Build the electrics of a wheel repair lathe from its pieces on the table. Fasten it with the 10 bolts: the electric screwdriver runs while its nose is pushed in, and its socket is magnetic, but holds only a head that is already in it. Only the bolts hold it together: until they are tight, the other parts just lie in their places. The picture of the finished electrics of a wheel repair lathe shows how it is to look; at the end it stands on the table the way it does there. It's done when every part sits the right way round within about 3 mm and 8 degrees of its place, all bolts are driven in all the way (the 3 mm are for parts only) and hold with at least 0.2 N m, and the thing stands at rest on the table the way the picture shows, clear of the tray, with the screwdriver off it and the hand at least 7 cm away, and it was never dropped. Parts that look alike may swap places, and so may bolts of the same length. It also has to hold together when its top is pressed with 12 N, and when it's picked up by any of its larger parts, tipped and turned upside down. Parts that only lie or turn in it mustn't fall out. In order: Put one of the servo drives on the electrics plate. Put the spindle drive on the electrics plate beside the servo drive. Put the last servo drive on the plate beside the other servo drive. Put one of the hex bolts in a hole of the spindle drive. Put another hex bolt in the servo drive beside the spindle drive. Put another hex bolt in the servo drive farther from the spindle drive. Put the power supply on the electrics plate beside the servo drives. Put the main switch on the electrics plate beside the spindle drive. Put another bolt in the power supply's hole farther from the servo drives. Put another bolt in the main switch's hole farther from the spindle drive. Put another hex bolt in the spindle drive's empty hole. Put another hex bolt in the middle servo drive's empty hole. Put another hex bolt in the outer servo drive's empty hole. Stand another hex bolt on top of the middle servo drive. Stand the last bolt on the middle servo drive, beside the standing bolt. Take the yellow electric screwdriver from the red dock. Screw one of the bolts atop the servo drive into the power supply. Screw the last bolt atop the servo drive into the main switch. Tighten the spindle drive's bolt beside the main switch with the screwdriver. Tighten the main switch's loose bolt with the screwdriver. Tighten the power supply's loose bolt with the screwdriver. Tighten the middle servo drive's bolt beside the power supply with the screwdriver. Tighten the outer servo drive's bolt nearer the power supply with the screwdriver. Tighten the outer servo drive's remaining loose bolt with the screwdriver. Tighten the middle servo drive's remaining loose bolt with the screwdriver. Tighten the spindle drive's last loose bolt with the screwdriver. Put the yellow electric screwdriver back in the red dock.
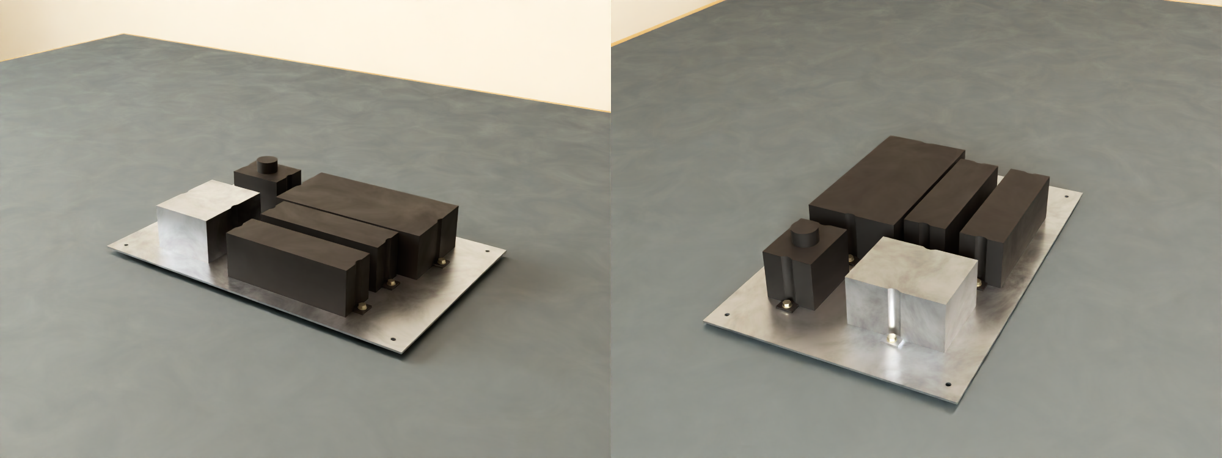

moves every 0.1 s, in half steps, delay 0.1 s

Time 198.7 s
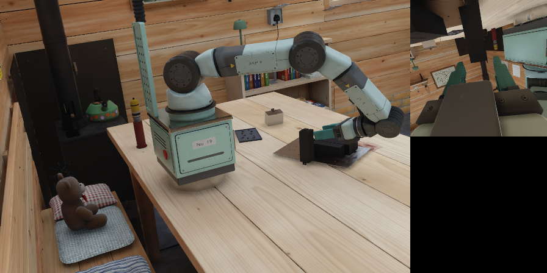C519 R579627596425528560437498423055e564553565

R497492521493446477500
R498494523495440476500
R500496522497436477500
R498496523499436480500
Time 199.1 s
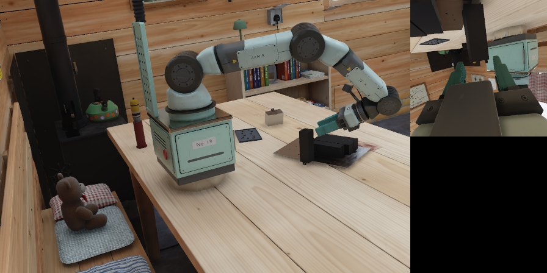C519 R578625601414543528470502405055e566548579

R496492524498436483500
R497490526500434487500
R501492524501434488500
R504492525502432490500
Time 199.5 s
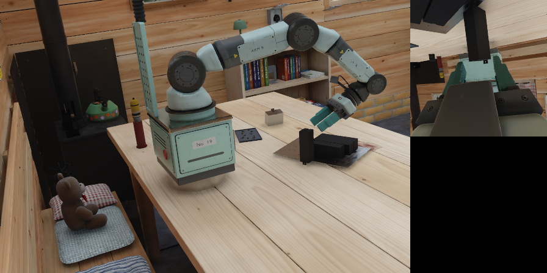C519 R578624606418555485519503402055e565541596

R504494525501434493500
R503494523499442494500
R501494520498452496500
R496500509499470498500
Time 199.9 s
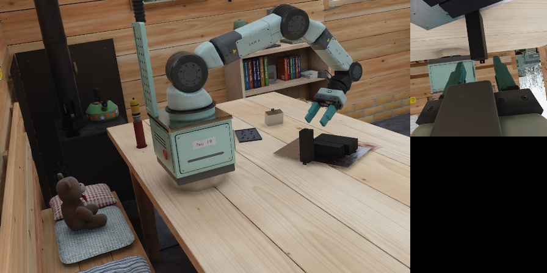C519 R578622611438560449564501423055e560535612

R488508504500484500500
R487508497
R493506499
hold
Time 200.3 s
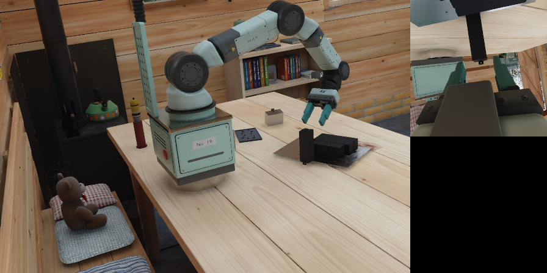C519 R576623612447560440575500434055e558532615

hold
hold
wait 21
R496504496
R488516481501500497500
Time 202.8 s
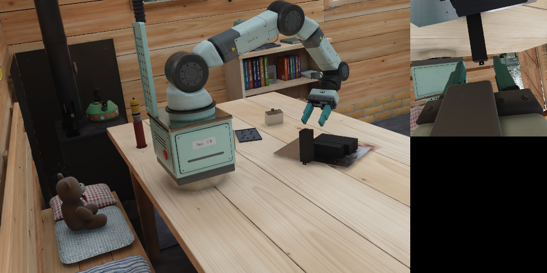C519 R576624612446560440574500433055e558533615

R481526471e505496479
R478530469
R478526473
R484518481
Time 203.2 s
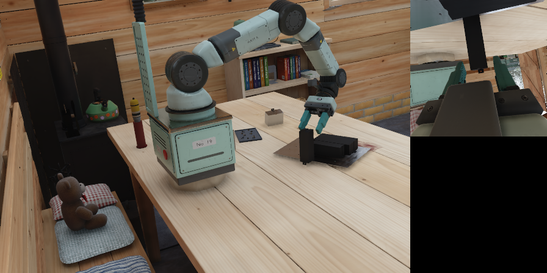C519 R572629607447560440574500433055e559532612

R490512489
R496504496
hold
hold
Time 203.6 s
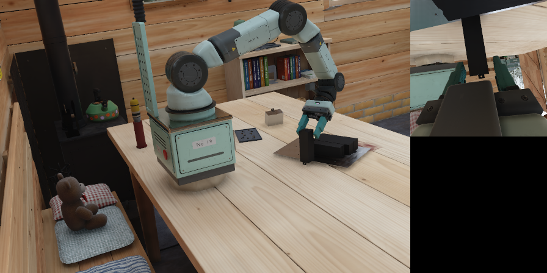C519 R570631604447560441574500433055e559532611

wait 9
R500500500500500500460
R500500500500500500460
R500500500500500500460
R500500500500500500460
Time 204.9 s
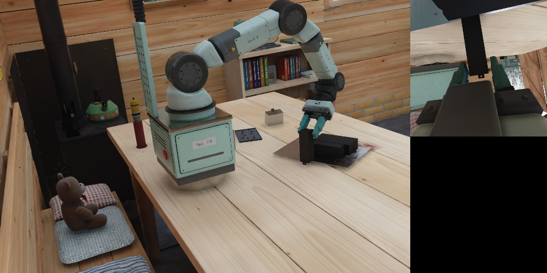C519 R570631604447560441574500433038e559532611

R500500500500500500467
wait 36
R500484500
R498466501502500499500
R499468503513504498500
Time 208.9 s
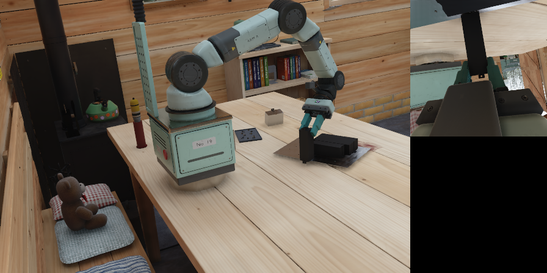C519 R570629604447561441574500433033e559531611

R501482506523510497500
R500488509537518493500
R502488513548524489500
R501486515553530485500
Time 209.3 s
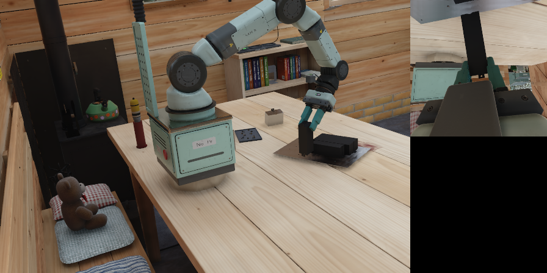C519 R570625606445574461568512428033e557522603

R503482519554536482500
R502482521550540480500
R503482523547544477500
R500488527541546475500
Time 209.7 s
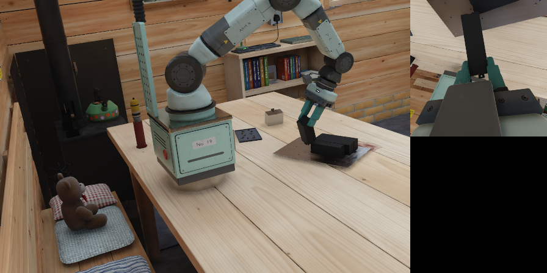C519 R570622610451587501553531421033e551510582

R501494529537550475500
R502502526530554476500
R504510522523556475500
R506514517516558474500
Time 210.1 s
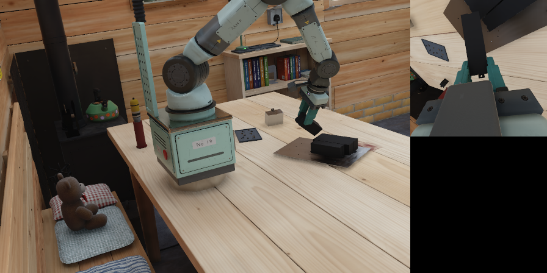C519 R571621616481589542525546415033e543504565

R510516511509562473500
R511518504501562475500
R511520499493562477500
R511522495485560478500
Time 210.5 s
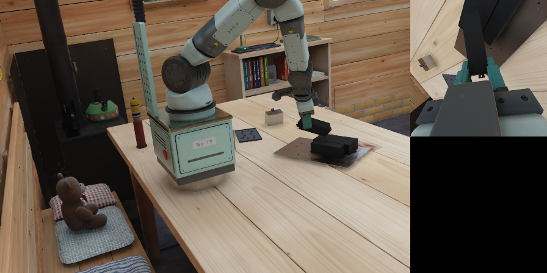C519 R573625617520587545494547412033e539504554

R507522492478560482500
R505522488470556484500
R505522484463552485500
R503522483456550488500
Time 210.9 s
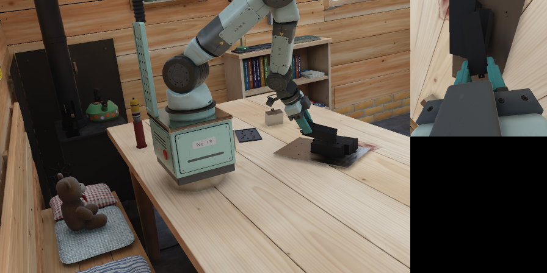C519 R575630615546588513461533414033e545505566

R501518484452544493500
R498514487453534495500e518528621
R497512490458526496500
R496516496470516499500
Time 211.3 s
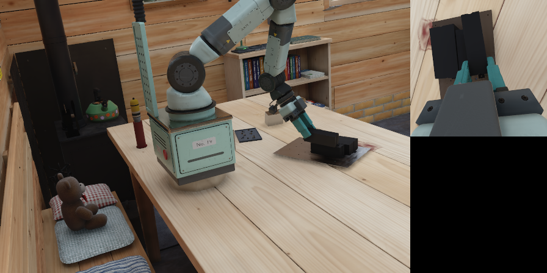C519 R575633611548583473439510421033e551509595

R496522502485508501500
R499518503
hold
R501500502499500498500
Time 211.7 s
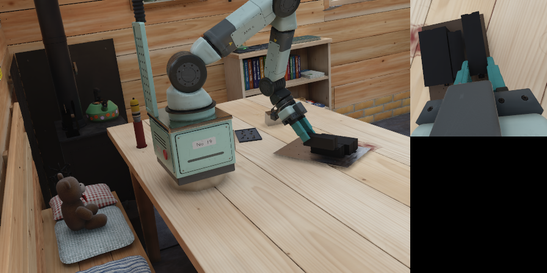C519 R574637611545579458433499426033e553516604

R500500500
hold
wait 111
R501500502
R503508501
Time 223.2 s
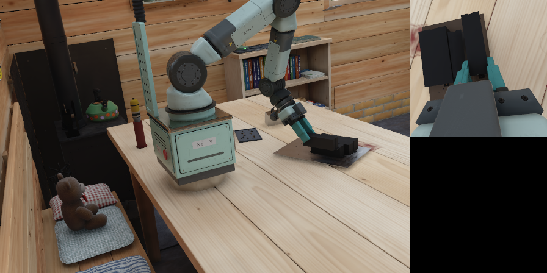C519 R574637611546578458433499426033e553516604

R504516503
R504518503502500499500
R501516502
R500510500
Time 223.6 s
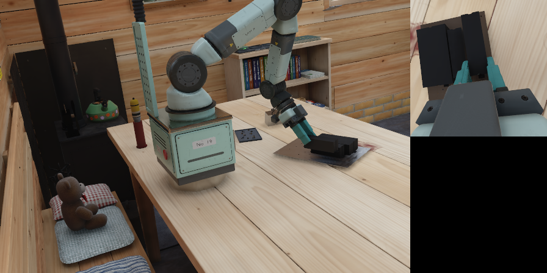C519 R575640611546578458433500426033e555519605

hold
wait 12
R500500500
R501502502499500498500
R501504502
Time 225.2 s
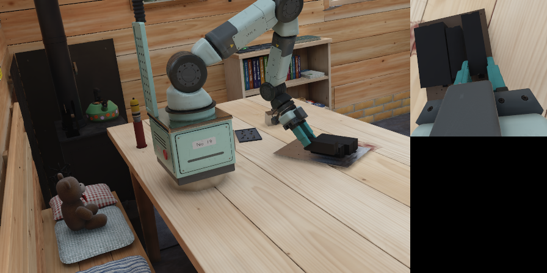C519 R575642611546578458433500426033e555520605

R500508500
R500510500
R500510500
R501510502
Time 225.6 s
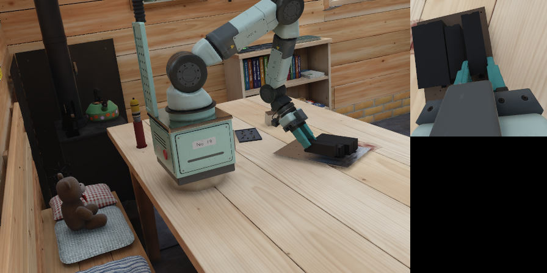C519 R575643611546578458433500426033e556522606

R501510502
R500510500
R500510500
R500506500
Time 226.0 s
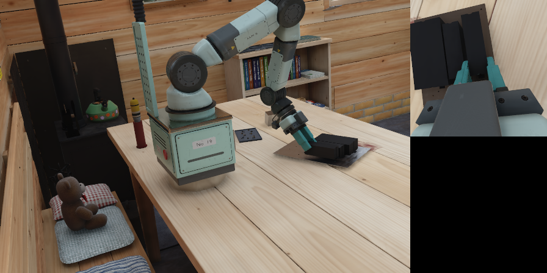C519 R575646611546578458433500426033e557524607

hold
hold
hold
hold
hold
R500500500
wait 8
R500500500
R500502500
R499506498
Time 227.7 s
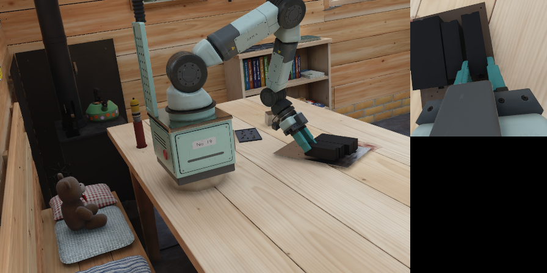C519 R575647611546578458433500426033e557525607

R499506498
R500506500
R500506500e506510495
R500506500
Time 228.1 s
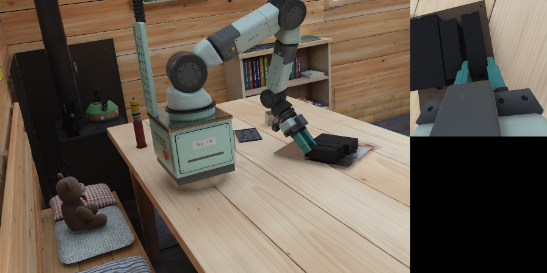C519 R575648611547578458433500426033e558526607

R500500500
hold
hold
hold
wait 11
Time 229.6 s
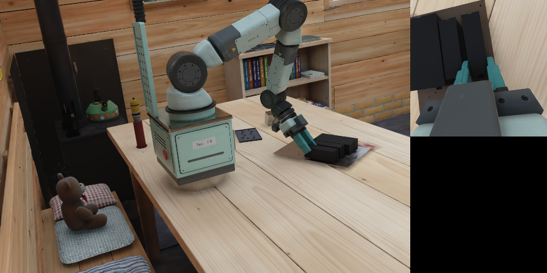C519 R575648611546578458433500426033e558527606

hold
R502500499500500500515
R501500497500500500503
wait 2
R502500504
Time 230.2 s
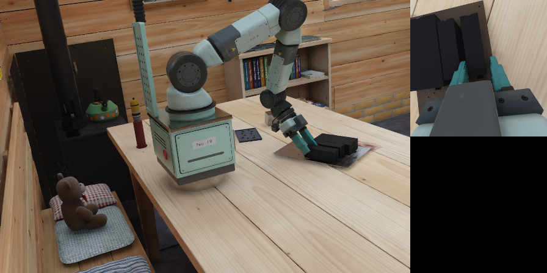C519 R575648611547578458433500426037e558527606

R492492506
R487480513
R478464522
R472454525
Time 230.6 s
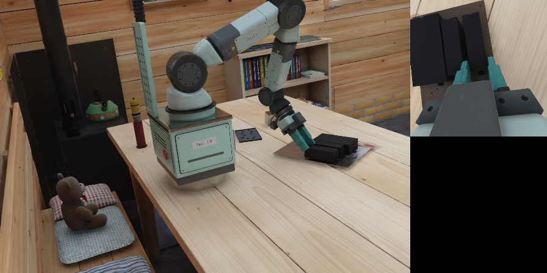C519 R573645613546578458433500426036e557525607

R481468516
hold
hold
hold
hold
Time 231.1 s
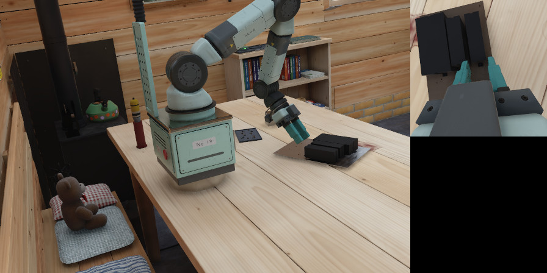C519 R570640616546578458433500426036e554519609

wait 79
R496492504
R490480512503500501500
R485478523511496499500
R483488533521492498540
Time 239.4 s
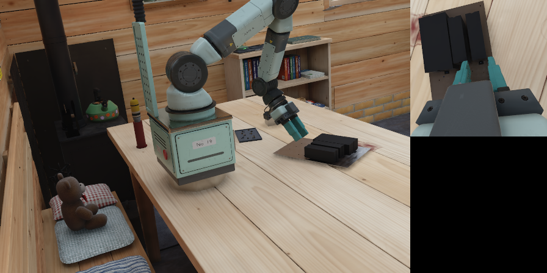C519 R568637618547579460433502426036e553517609

R482496549535488498540
R476498563547484501540
R471498572555480506540e511496432
R467500577557476512535
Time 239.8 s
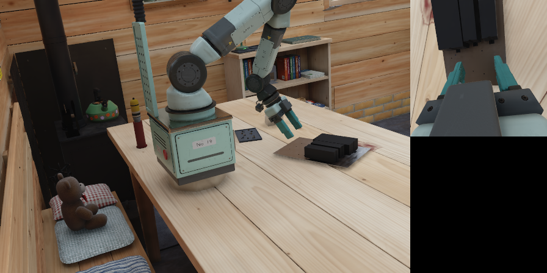C519 R564636630549586489441524423066e552513604

R463502579555474517500
R461500579552472523500
R459498579547468528500e521544407
R458496577543464532500
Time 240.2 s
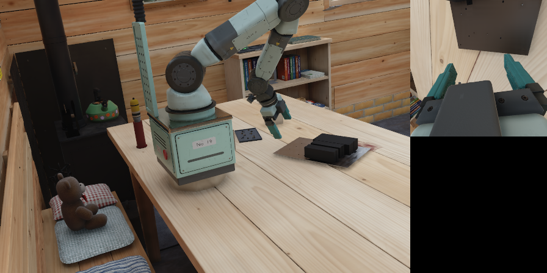C519 R556636647534588533451546426094e556517587

R456498573534460537500
R456500569524456539500
R454500565512452537500
R453500563499448534500
